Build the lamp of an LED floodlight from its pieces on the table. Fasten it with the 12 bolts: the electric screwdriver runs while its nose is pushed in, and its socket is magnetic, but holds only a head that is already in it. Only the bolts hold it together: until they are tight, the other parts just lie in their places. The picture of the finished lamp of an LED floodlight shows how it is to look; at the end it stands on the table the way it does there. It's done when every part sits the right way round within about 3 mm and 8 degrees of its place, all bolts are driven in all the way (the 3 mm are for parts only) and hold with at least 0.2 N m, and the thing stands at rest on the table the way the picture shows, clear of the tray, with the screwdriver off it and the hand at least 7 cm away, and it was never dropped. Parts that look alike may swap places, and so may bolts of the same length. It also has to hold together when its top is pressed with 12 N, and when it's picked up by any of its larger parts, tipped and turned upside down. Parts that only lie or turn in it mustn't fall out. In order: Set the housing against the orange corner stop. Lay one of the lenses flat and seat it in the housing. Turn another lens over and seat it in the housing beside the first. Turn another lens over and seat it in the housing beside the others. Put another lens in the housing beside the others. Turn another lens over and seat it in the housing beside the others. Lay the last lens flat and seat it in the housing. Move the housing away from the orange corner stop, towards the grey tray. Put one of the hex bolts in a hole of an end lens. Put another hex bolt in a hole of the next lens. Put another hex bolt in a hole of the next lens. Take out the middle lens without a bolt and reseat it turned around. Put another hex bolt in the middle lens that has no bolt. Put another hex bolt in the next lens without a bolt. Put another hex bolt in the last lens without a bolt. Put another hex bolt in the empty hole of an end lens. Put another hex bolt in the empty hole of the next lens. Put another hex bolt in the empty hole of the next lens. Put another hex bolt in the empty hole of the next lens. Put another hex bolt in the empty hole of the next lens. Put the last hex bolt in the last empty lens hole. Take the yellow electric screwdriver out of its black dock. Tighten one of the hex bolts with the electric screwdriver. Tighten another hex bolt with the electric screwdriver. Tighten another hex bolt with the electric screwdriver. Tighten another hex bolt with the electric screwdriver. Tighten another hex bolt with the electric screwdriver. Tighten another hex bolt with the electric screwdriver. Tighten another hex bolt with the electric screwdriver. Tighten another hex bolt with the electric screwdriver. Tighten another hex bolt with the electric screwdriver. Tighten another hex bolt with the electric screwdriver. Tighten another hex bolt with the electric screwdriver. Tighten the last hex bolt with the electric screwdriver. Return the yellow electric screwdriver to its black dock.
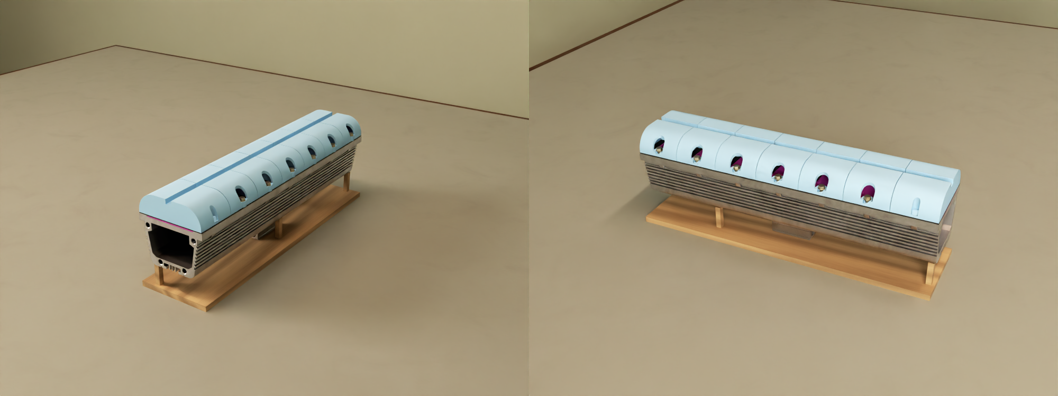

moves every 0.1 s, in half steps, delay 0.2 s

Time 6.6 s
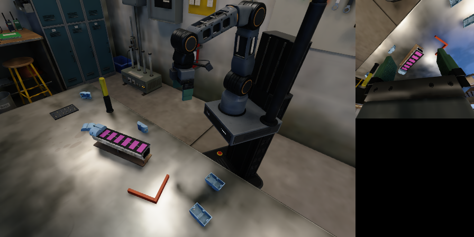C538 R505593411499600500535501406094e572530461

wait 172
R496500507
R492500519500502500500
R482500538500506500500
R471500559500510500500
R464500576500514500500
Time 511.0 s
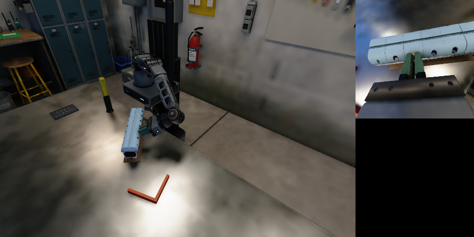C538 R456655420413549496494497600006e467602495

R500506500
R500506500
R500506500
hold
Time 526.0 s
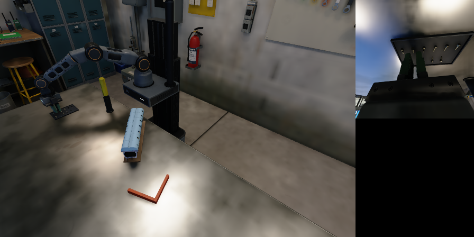C538 R310674487516598485562501578011e370595531

R496508502
R497510501498502496500
R500510500
R499510502
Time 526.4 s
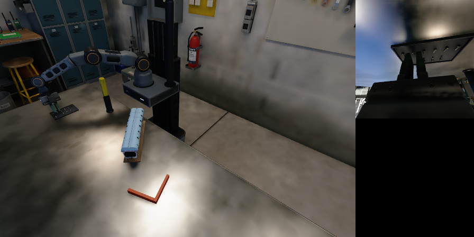C538 R308675487525594478565500576011e368601532

hold
hold
R500500500500500500489
hold
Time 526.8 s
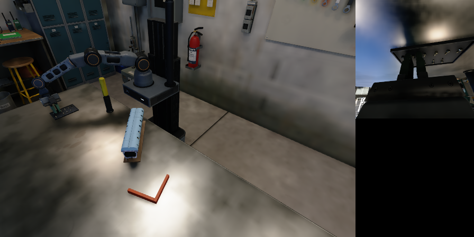C538 R308676488526594478565500576011e368602533

hold
hold
hold
hold
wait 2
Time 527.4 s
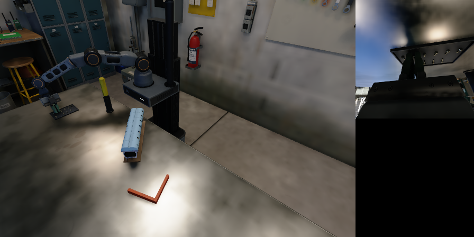C538 R308676488526594478565500576006e368602533

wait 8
R501496498
R504486498
R512474496502498504500
R528464490504494508500
R548454482508492510500
R562446476511490512500
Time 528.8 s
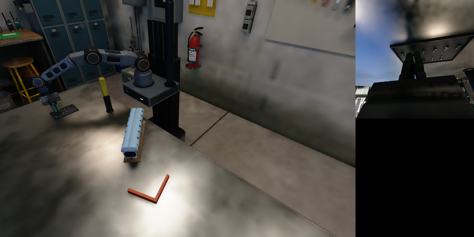C538 R310673487524595479564501576006e371594532

R568442473513490516500
R574444472513490516500
R577450472513488516500
R580454469513488516500
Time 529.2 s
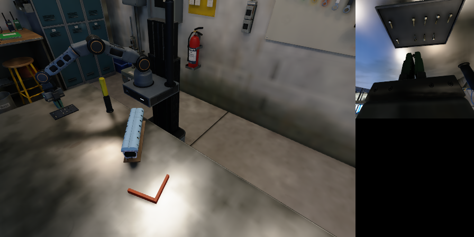C538 R324661481514598488559501581006e383575529

R583460469512488518500
R583462469511486519500
R582466468511486519500
R584468467511488519500
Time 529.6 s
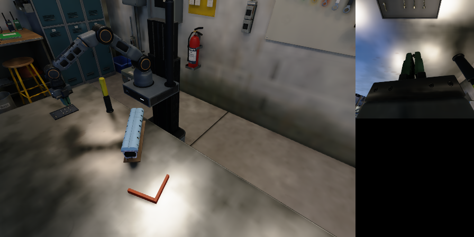C538 R342651475501600499551501586006e399563527

R588470465513488521500
R587472467513488521500
R587476467510486521500
R589478468508486520500
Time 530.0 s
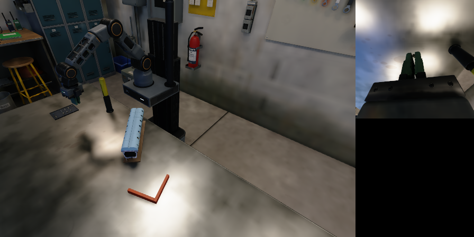C538 R361644467485599507542500591006e412556526

R590480466510486521500
R589484468509488523500
R590488466507488522500
R588492465507486522500
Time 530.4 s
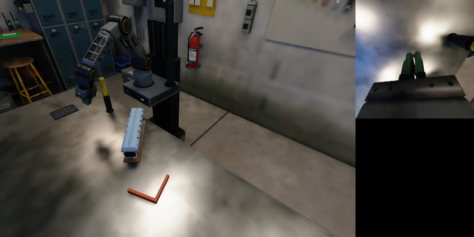C538 R381639459467594511532500595006e424554525

R588496465508486524500
R591496464506486523500
R590498466506486523500
R590502466505486525500
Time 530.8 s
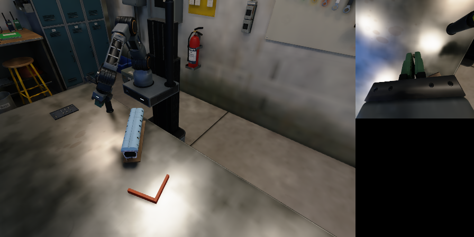C538 R401637452449585512522500597006e434556520

R589506463503486524500
R588508465503486524500
R588512465503486524500
R590518466502486523500
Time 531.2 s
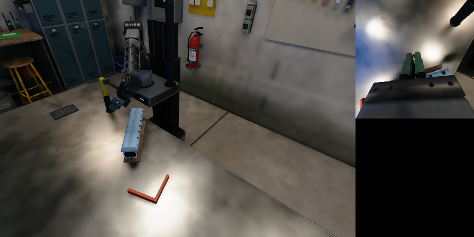C538 R422638444433574508512500599006e446562513

R587526467501486524500
R583534469501486524500
R578538470500488522500
R565536474499488519500
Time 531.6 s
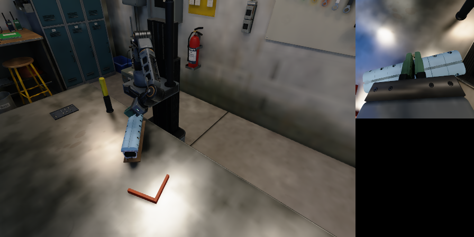C538 R442642436420560502502499600006e459574505

R551534481500490514500
R522530488500496507500
R501524496
hold
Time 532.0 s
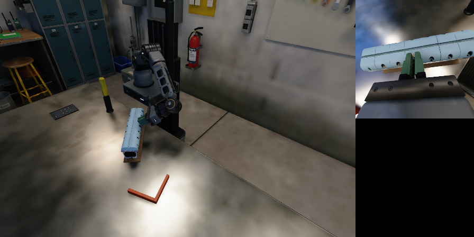C538 R455650431413550495494499600006e466586501

R499502502500498500500
hold
hold
hold
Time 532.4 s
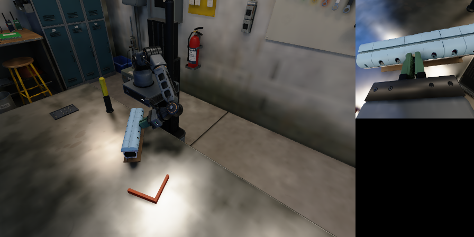C538 R454652431413549495494499600006e466586501

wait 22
R500502500
R500508500
R500512500
R500510500
R500508500
